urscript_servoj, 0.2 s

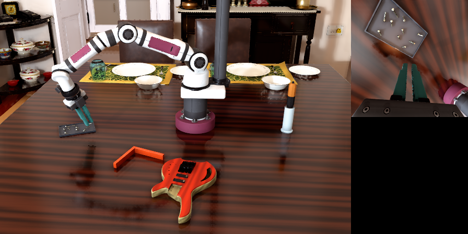R joints 70 59 64 -38 91 -141, 112 -432 824, -29 24 -93, -70 61 38, 10. Camera 1430 4 1467, -90 -6 -42, -6 100 -1
servoj([1.2144, 1.0307, 1.1252, -0.6647, 1.5822, -2.4621])
rq_move(223)

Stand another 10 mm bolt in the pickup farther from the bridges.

servoj([1.2752, 1.0351, 1.1062, -0.6197, 1.4736, -2.6285])
